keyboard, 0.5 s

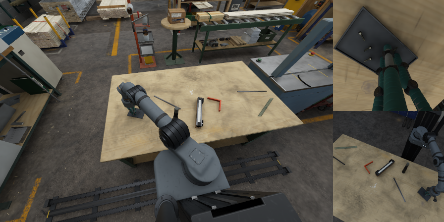R -298 851 559, 0 100 -1, -30 -1 -96, 17. Base. Camera 867, 0 83 56, 100 0 0

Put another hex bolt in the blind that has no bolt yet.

> x9
